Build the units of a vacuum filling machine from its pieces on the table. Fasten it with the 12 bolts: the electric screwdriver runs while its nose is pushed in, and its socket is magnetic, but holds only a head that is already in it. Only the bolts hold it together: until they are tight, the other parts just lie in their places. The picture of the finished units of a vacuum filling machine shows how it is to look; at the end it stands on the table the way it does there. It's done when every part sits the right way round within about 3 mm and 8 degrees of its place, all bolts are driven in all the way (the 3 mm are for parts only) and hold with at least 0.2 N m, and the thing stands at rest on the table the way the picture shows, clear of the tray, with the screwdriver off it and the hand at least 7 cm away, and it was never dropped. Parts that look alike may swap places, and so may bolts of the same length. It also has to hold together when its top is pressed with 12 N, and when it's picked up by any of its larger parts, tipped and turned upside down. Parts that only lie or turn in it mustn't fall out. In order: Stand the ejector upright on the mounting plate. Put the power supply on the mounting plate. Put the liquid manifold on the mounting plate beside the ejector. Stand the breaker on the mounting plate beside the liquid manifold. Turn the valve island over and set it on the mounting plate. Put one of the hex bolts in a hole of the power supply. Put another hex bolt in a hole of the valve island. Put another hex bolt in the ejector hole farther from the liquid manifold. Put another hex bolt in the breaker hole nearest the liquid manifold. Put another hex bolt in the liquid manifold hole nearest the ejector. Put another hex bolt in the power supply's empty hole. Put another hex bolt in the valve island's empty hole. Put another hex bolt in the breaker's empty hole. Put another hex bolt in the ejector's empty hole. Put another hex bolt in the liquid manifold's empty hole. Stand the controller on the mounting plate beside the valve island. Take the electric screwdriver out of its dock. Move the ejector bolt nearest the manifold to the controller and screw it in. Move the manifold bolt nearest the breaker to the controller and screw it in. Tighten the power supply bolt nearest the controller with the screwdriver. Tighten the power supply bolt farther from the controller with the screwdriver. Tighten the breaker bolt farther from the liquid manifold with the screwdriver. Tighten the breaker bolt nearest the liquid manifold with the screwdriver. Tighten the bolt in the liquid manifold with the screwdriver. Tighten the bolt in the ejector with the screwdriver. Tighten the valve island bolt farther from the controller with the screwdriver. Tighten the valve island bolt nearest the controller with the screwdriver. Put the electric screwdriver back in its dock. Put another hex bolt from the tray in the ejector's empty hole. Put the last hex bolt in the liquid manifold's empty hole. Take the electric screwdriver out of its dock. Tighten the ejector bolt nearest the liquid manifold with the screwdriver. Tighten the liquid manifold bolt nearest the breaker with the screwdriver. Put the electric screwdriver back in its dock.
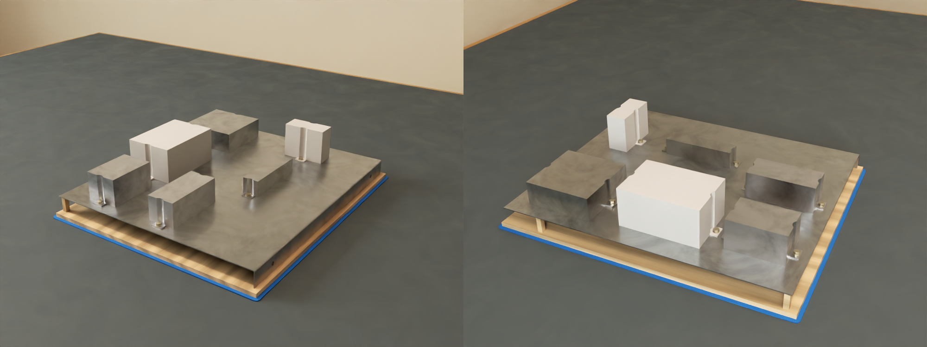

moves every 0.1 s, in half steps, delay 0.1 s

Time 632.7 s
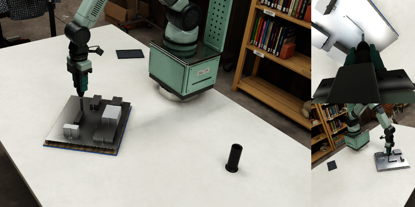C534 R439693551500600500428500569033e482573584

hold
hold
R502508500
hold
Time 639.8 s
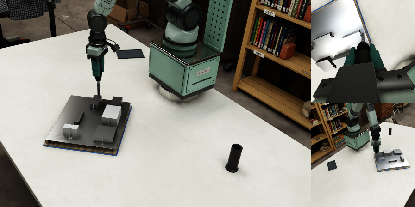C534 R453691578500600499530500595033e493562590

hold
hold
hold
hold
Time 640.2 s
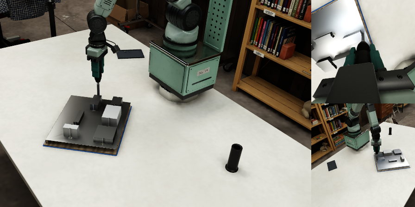C534 R452691578500600499531500595033e492562590

hold
hold
R500500500
R500502500500496500500
R502502498500484500500
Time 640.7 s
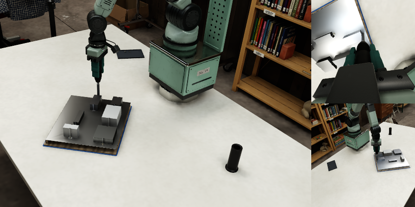C534 R453691578500600499530501595033e492563590

R504502499500472500500
R504502501498464500500
R502502502498464500500
R500502502500462498500
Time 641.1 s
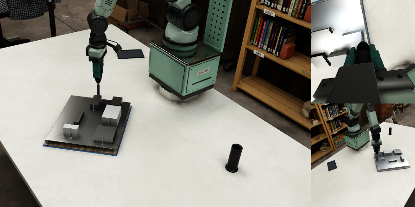C534 R453692578499600499509501600033e491562592

R498502502500462498500
R498502502500464500500
R498502500500464500500
R498500498500464500500
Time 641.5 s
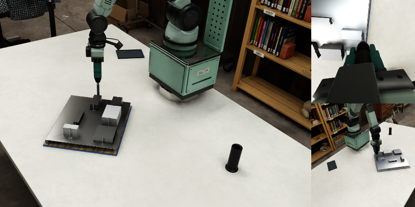C534 R452692578500600499481501598033e490562595

R499500496500464500500
R501502496500462500500
R503502496498462500500
R503500496498464500500
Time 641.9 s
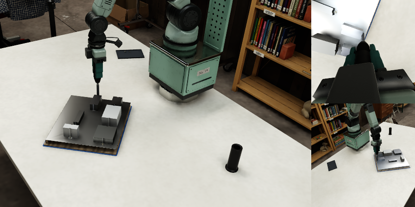C534 R452692578500600501454499589033e489563596

R505500497496464499500
R504502499496464499500
R502500500498466500500
R500498500498480498500
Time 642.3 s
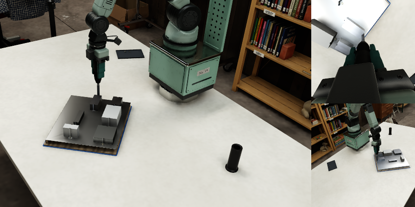C534 R453692577499600500432500573033e488563598

R498500500
hold
R500502500
R500502500498500500500
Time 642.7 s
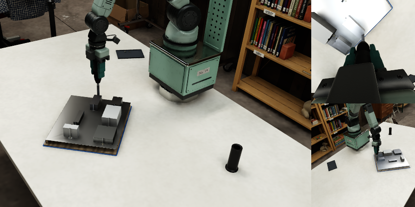C534 R453692578500600500428500569033e487563599

hold
hold
hold
hold
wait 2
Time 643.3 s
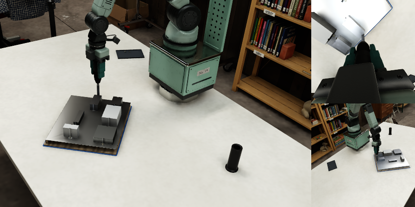C534 R452692578500600500428500569033e487563599

hold
hold
R500502498
R500506498
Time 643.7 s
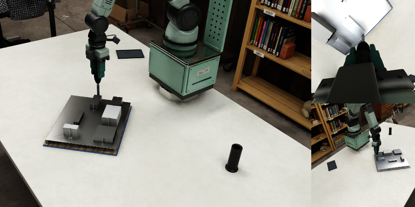C534 R452692578500600500428500569033e487563599

hold
hold
R500506498
hold
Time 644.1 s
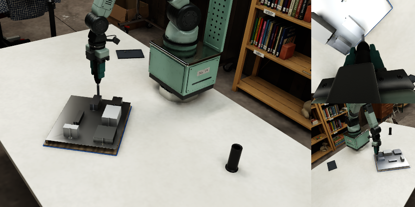C534 R452693578500600500428500569033e487563599

hold
hold
R502506498
hold
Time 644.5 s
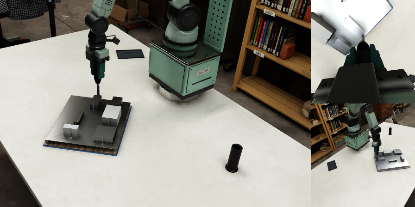C534 R452693578500600500428500569033e487563598

R500508500
hold
R500506498
hold
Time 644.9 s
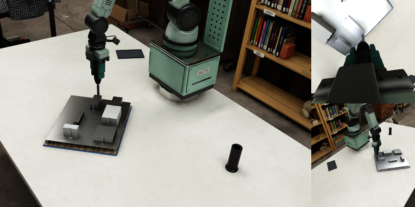C534 R452693578500600500428500569033e487563598

hold
hold
R500508498
hold
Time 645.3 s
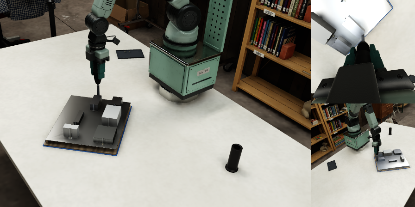C534 R452693578500600500428500569033e487564598

hold
hold
hold
hold
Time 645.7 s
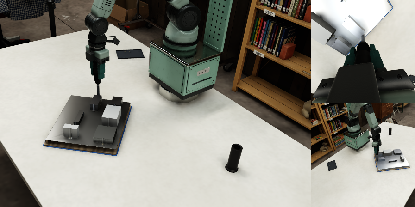C534 R452693578500600500428500569033e486564598

R502508498
hold
hold
hold
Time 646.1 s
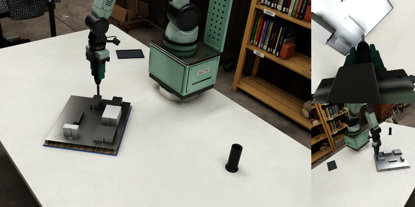C534 R453694578500600500428500569033e486564598

hold
hold
R500508498
hold
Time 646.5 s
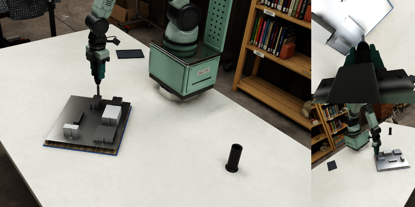C534 R453694578500600500428500569033e486564598

hold
hold
hold
hold
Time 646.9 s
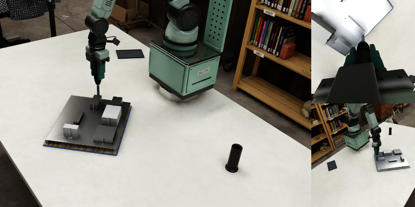C534 R452694578500600500428500569033e486564598

hold
R500508498
hold
hold
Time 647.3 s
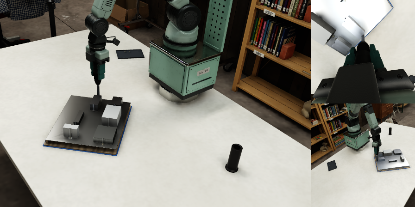C534 R452694578500600500428500569033e486564598

hold
hold
hold
hold
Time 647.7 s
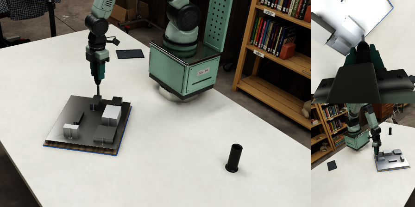C534 R452694578500600500428500569033e486564598

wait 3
R502498498
R502484500
R502468502
R503450505
R510446504500512500500
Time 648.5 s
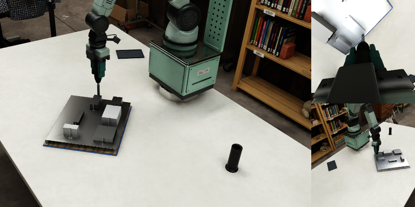C534 R453689578500600499428501569033e490560601

R518452501500528500500
R529468497500544500500
R539486495500558500500
R543494495500564498500
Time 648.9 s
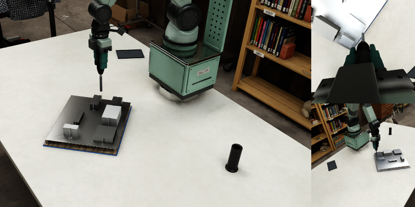C534 R458681578500600499447501585033e500555601

R541494495500564498500
R543494497500564498500
R545496498500566500500
R541500499500562500500
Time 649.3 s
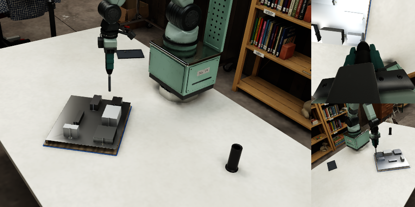C534 R467680577500600499494501600033e507552598

R537504498500556500500
R527518499500540498500
R514534498500520498500
R506540499
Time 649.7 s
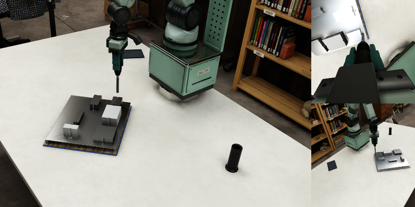C534 R474683577500600499530501596033e507553594

R500534500
R500522500500500500500
hold
hold
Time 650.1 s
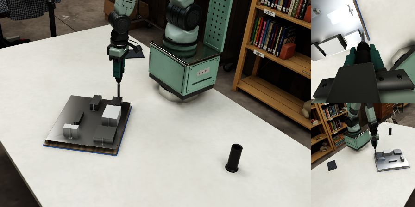C534 R474690576501600499531500595033e503556592

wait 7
R500500500
R499502496
R500506490502498502500
R499508492
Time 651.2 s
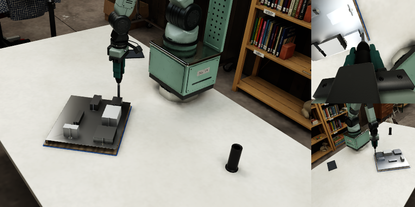C534 R474690576500600499531500595033e503557590

R499506496
hold
R500500500
hold
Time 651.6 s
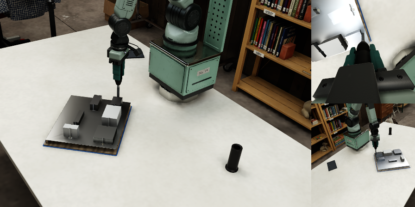C534 R474692575500600500530500595033e502557589

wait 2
R500500500
hold
R500500500500492500500
R502502498500478500500
R504502501500468500500
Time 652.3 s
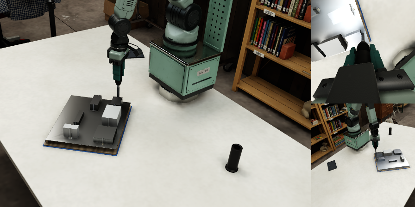C534 R474692575500600500525500597033e502557590

R502500502500464500500
R499500504500462498500
R498500502500462498500
R498502502500464500500
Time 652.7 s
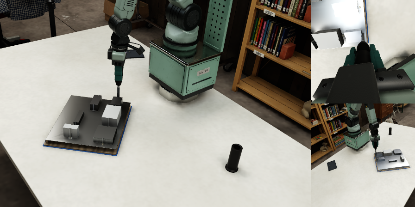C534 R474692575500600500498500600033e500558592

R498502500500464500500
R498502500502462500500
R498502498502464500500
R499500496500464502500
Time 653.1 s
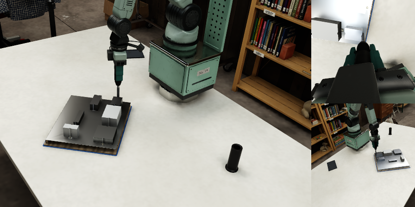C534 R474692575500600500470500596033e498558593

R499502496500464502500
R501502496500462500500
R502500498498462500500
R504500499498464500500
